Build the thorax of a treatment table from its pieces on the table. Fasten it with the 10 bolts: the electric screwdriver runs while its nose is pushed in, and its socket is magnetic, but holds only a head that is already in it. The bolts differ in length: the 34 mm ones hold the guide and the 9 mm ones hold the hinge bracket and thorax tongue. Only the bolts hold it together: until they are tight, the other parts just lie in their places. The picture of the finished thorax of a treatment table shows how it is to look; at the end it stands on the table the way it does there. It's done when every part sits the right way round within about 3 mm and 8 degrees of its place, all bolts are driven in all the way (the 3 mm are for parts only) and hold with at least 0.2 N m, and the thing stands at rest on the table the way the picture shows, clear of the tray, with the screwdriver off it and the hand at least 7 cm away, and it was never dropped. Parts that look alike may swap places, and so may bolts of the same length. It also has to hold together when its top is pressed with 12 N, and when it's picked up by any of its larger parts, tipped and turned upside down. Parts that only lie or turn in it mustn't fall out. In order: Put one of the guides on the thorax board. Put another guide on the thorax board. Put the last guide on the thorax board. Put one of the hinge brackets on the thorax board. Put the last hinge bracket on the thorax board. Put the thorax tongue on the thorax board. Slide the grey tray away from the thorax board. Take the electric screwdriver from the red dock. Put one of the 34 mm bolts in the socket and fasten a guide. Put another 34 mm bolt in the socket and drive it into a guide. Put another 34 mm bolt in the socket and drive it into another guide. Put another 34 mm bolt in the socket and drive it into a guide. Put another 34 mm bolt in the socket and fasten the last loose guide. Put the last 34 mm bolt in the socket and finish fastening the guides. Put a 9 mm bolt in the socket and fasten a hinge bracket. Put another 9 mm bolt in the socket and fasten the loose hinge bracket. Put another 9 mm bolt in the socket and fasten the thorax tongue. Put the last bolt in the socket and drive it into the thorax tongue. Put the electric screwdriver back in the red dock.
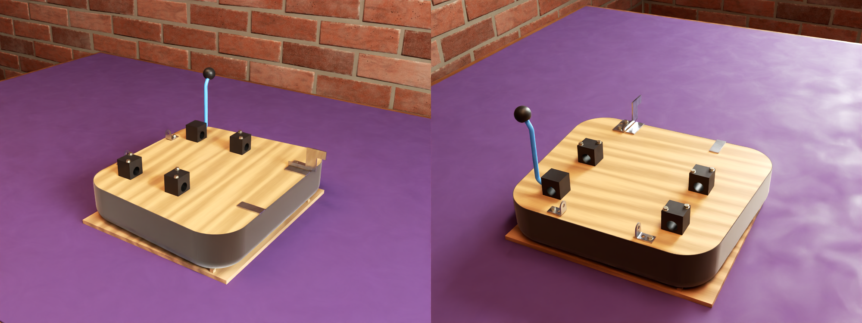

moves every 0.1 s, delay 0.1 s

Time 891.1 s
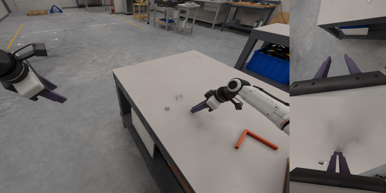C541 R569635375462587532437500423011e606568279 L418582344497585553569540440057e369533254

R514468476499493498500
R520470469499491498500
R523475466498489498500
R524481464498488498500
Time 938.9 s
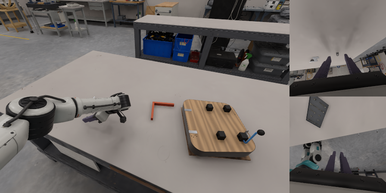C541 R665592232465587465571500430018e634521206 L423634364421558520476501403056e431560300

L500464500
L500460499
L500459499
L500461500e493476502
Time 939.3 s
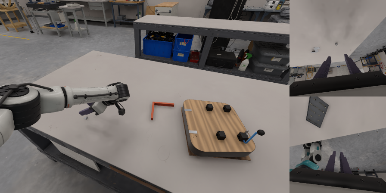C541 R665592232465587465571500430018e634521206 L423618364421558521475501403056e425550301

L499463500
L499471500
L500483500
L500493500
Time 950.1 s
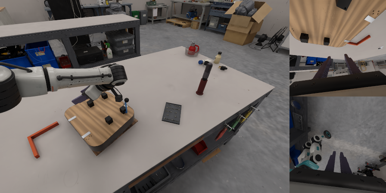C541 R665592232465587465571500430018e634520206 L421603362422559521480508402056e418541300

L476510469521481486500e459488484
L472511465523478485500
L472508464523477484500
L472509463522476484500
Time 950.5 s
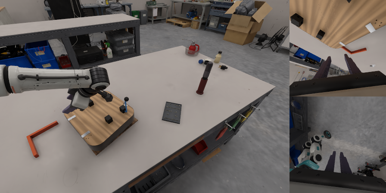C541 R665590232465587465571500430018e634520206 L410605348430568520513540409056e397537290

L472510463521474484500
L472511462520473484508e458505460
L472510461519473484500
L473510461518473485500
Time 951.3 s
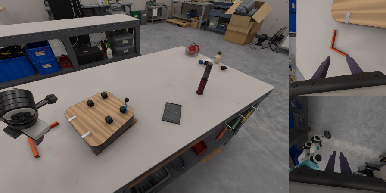C541 R665591232465587465571500430018e634521206 L385616314452586518585550486064e365542245

L469509462514470485500
L470508461512469485500
L471508462511469485500
L472508463510469485500e507500443
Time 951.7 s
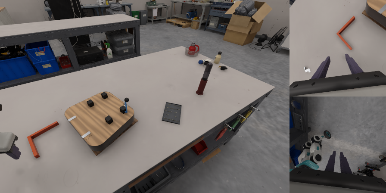C541 R665591232465587465571500430018e634521206 L372619296465592517589527538064e363540216

L473509464508468486500
L473509466507467486500e513504455
Re500497500 L472508464506467486500
L472507463506467486500e516506463
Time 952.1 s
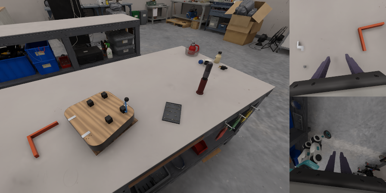C541 R665590232465587465571500430018e634520206 L360622280478596515562502579064e369540195

Re500498501 L472508464505467486500
L471509464503467486500e513510478
Re500497500 L469510463501467487500
L470512461500467487500
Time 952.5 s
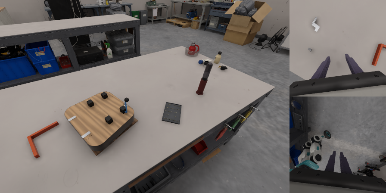C541 R665592232465587465571500430018e634521206 L347628264492599514513487598064e375546184

L472509461499466487500
L474507462498466487500
L476507464497469488500
L478506468496473490500
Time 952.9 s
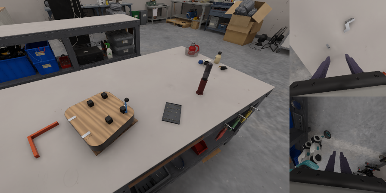C541 R665591232465587465571500430018e634520206 L335631247507599512460492591064e376547182

L484504477497480493500
L490502487498489497500
L495501494499495499500
hold
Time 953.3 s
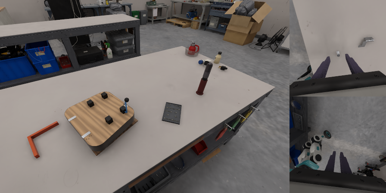C541 R665591232465587465571500430018e634520206 L329633238513599511437500578064e375547184

hold
hold
hold
hold
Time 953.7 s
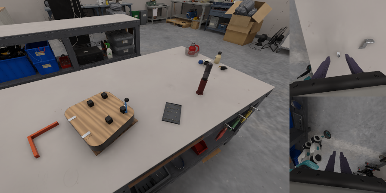C541 R665591232466587465571500430018e634520206 L329633238513599511437500578064e375547184

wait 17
L500500500500500500494
L500501501
L501503502500501500474
L504506504
L505509506500501500481
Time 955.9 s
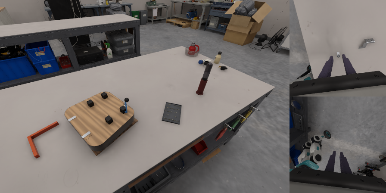C541 R665591232466587465571500430018e634520206 L329634239513599511438500578038e375548184

L505511505
L504512503500501500500
L503512502
L502510501
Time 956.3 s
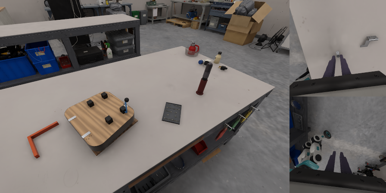C541 R665591232465587465571500430018e634520206 L331639241513599510439500579019e374549185

L501508501
L500505502
hold
L500501501
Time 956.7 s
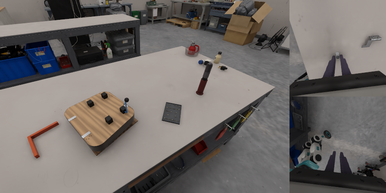C541 R665591232465587465571500430018e634520206 L332642241513599510439500579019e374550186

L500501500500500500481
L500500500
hold
hold
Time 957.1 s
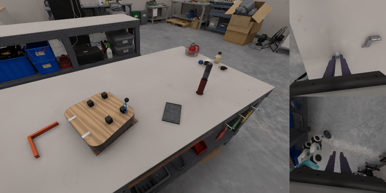C541 R665591232465587465571500430018e634520206 L332642241513599511439500579016e374550186

hold
hold
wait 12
L500498500
L500493500
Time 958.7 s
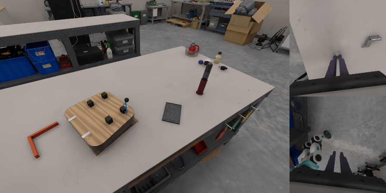C541 R665591232466587465571500430018e634520206 L332642241513599511439500579011e374550186

L500485500
L500476501e502495496
L500468500
L500463500
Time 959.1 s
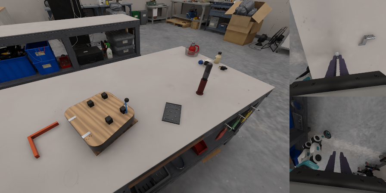C541 R665592232466587465571500430018e634520206 L331632241513599511439500579011e375547184

L499460501
L499460502
L500462501e500492499
L501466500
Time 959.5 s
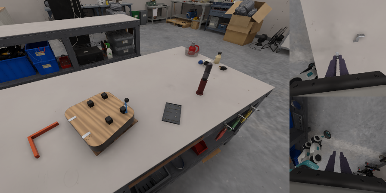C541 R665591232466587465571500430018e634520206 L331614242513599511439500579011e376542183

L501477500
L501488501
L500496501
hold
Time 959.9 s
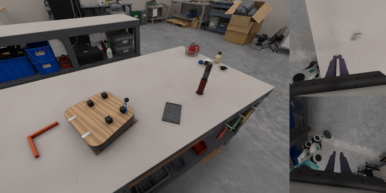C541 R665591232466587465571500430018e634520206 L331607242513599510439500579011e376540183

hold
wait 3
R500500497 L500500503 B500500493
R501500490500502500500 L502500510500502500500 B500500482
R503500480500504500500 L504500520499504500500 B500500469
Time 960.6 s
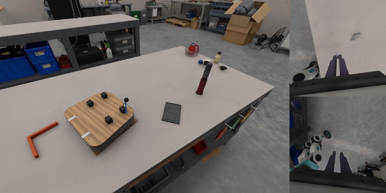C541 R665591231465587465571500430018e634520204 L331607243513599511439500579011e375540185

R503500474500505500500 L506500527499505500500 B500500457
R502500472500505500500 L507500529500505500500 B500500447
R502500473500504500500 L507499527500504500500 B500500439
R501499476500504500500 L507499524500504501500 B500500433
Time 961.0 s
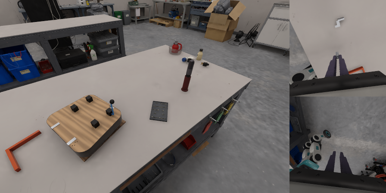C541 R666591220463587467566500424018e631516196 L334607255514599509445500583011e370539195

R501499481500504500500 L506500520501503501500e495504511 B500500429
R501500486e497498492 L504500514501502500500 B500500427
R500500491500501500500 L503499509500502500500e497502506 B500500427
R500500495 B500500429
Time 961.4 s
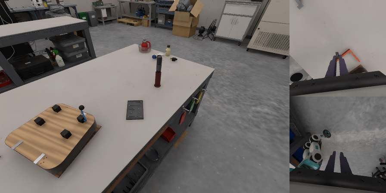C541 R666591212461587469562500422018e629516192 L336606262514599508449500586011e368540199

R500500502 L499501498 B500500434
R500499508500499500500 L497500491501498500500 B500500441
R500500514500497500500 L496500485501497500500 B500500450
R499500519499496500500 L495500481500497500500 B500500461
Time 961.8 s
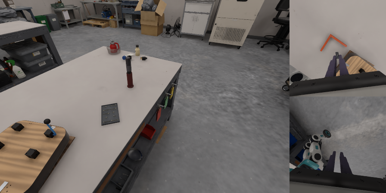C541 R666591214461587469563500422018e630516195 L336606261514599509448500585011e370540195

R499500524499496500500 L493500477500496500500 B500500472
R498500528500495500500 L492500473500495499500 B500500485
R498500529500495500500 L493500470500495499500
R497500527500495500500 L494501472500495500500
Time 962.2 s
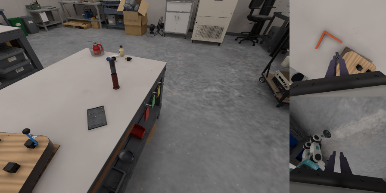C541 R666591225464587466568500427018e633519203 L333606250514599510442500582011e373539186

R498501519 L496500480500496500500
R499501509500498500500 L498500490
R499500503 L500500497
R499500501 L500500499
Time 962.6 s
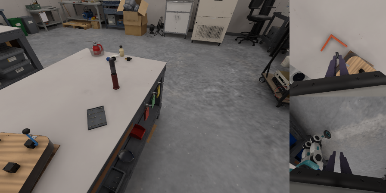C541 R665591232465587464571500430018e634521206 L331606242514599511439500579011e375539183

R500500501
hold
L500500499
hold
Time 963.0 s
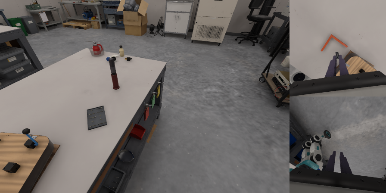C541 R665591232465587465571500430018e634521206 L331606242514599510439500579011e375539183

L500500500
L500500501
hold
hold
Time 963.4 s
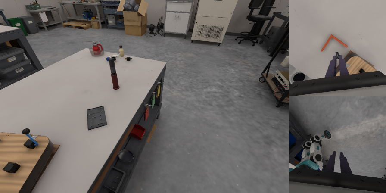C541 R665591232465587465571500430018e634521206 L331606242514599510439500579011e375539183

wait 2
L501500504500501500500
L502500509500502500500
L505501520500505500500
L508503533500508501500
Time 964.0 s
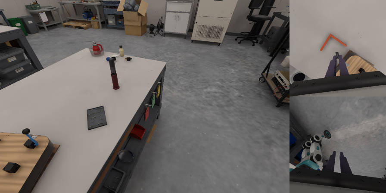C541 R665591232465587465571500430018e634521206 L332606247514599510442500581011e374539186

L509505544499510501500
L509505550500511500500
L511503551500511500500
L512502550500511501500
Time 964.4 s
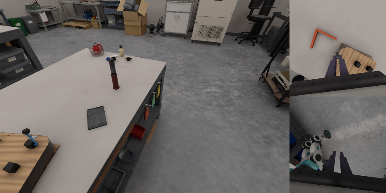C541 R665591232465587465571500430018e634521206 L337608268515599507456501590011e367539200

L512503549501511501500
L510505549501511500500
L509505548500512500500
L509504548500512501500
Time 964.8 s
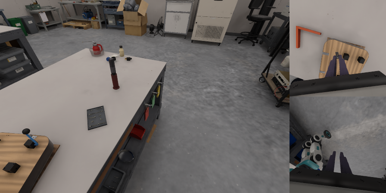C541 R665591232465587465571500430018e634521206 L342610289516599504473501596011e363540220

L510504549501511501500
L511504550501511500500
L512504549500512500500
L512505547500512501500e512502551
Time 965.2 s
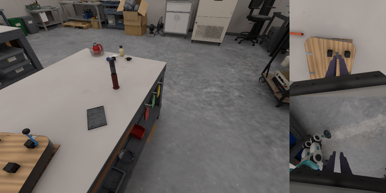C541 R665591232465587465571500430018e634521206 L346612311517599501491501600011e365542243

Re500500500 L511507543501511501500
L509510540501509500500e519503547
Re500502500 L506512531500507500500
L504515522501505501500e516504528
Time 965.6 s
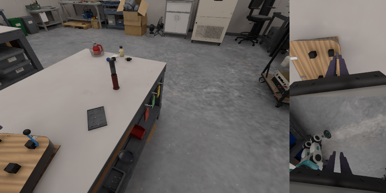C541 R665592232465587465571500430018e634521206 L351617328517598498505501600011e373545264

Re500503500 L502513511
L501508504e503501506
Re500504499 L500504501500500500500
L500500501e501498502
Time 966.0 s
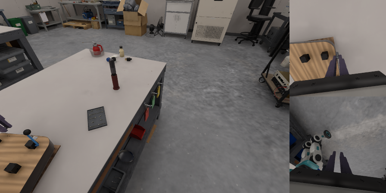C541 R665592232465587465571500430018e634521206 L352621332517599499507500600011e375547267

Re499504500
Le500497501
Re500502500
Le500497501
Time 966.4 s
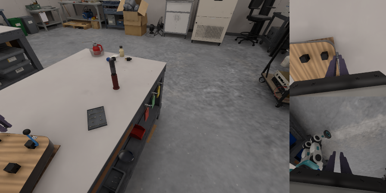C541 R665592232465587465571500430018e634521206 L351621332517599499507500600011e375547267

Re500504500
hold
hold
hold
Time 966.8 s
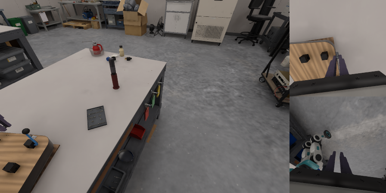C541 R665590232465587465571500430018e634521206 L351620332517599498507500600011e375546267

hold
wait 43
L501500499
L503501498
L506503495e494496491
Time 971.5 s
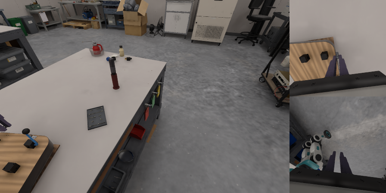C541 R665591232465587465571500430018e634521206 L352620331516599498508500600011e374546266

Re500500500 L508504491500500499500
L509504490e490498483
L509504491
L506503493
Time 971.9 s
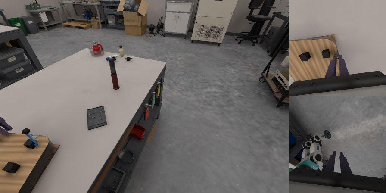C541 R665590232465587465571500430018e634520206 L355621328517599499508500600011e370544259

L503505496
L501505499
L501505500
L500504500
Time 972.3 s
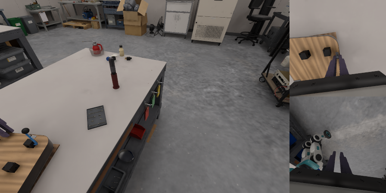C541 R665590232465587465571500430018e634520206 L357623326517598498507500600011e370544258

L500503500
hold
L500503500
hold
hold
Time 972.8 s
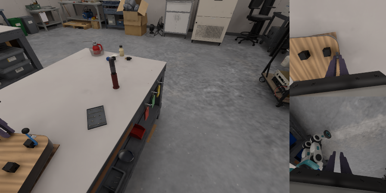C541 R665590232465587465571500430018e634520206 L357624326517598498507500600011e370545258

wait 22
L500502500500500500514
L500502500500500500510
hold
hold
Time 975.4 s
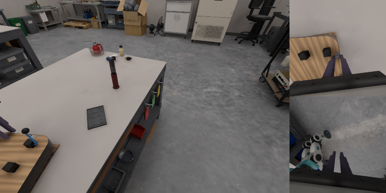C541 R665590232465587465571500430018e634520206 L357624326517598498507500600025e370545258

L500500500
L499499500
L499496500
L499492500500500500506
L498488500500500500514
